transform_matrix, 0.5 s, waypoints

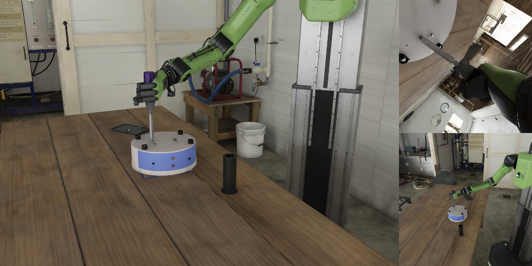R 572 -482 248, 70 -70 -12, 68 71 -17, 0, tips 35 65 102, 20 37 68, 5 37 68, -9 33 64. Base. Camera 1530 242 508, -85 -43 -31, -45 89 -1
matrix: -0.203 0.680 0.704 0.572 -0.034 0.714 -0.700 -0.482 -0.979 -0.166 -0.122 0.248; gripper: 0.000; thumb: 0.035 0.065 0.102; index: 0.020 0.037 0.068; middle: 0.005 0.037 0.068; ring: -0.009 0.033 0.064
base: 0.000 0.000 0.000

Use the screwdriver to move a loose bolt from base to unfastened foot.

matrix: -0.208 0.678 0.705 0.570 -0.030 0.716 -0.698 -0.480 -0.978 -0.167 -0.129 0.246; thumb: 0.034 0.069 0.099; index: 0.021 0.044 0.056; middle: 0.006 0.045 0.055; ring: -0.010 0.043 0.049
base: 0.000 0.000 -0.001
